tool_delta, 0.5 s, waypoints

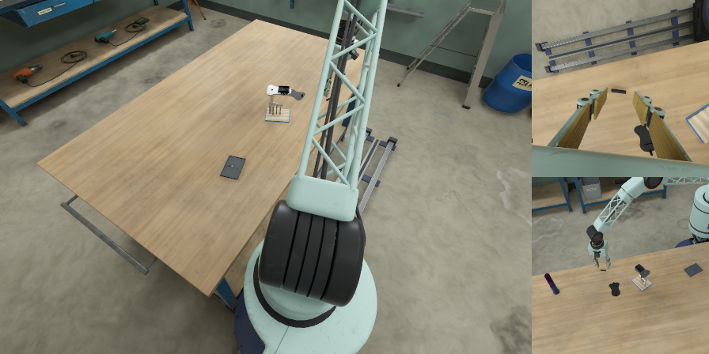R 341 758 1100, 0 100 0, -80 0 -60, 66. Base. Camera 825, 0 81 58, 100 0 0

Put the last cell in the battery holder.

R499495535500500500500
